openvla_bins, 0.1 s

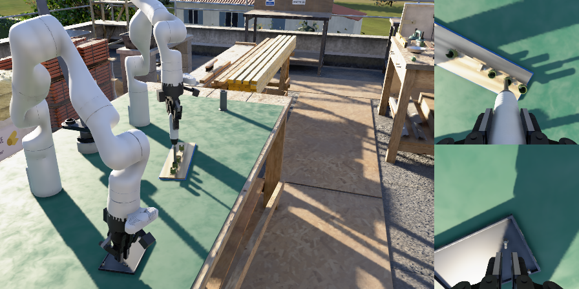R -241 273 967, -15 85 50, -59 33 -74, 10. L -153 -83 1362, 0 91 41, 39 38 -84, 32. Camera 702, 1 -91 -42

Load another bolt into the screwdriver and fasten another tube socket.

128 128 128 128 128 128 30 127 129 128 128 128 128 0
